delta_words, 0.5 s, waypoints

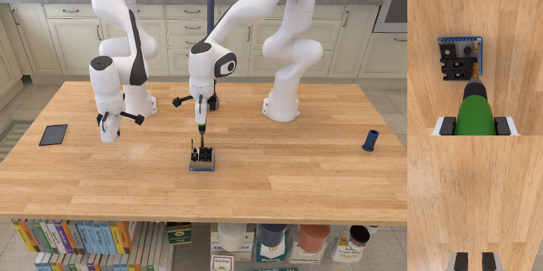R -317 701 924, 0 100 -1, -3 -1 -100, 13. L -8 693 1021, 0 100 0, 5 0 100, 34. Camera 894, 0 61 79, 100 0 0

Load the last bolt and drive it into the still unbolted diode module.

R right 0 L right 2 down 7 close 34
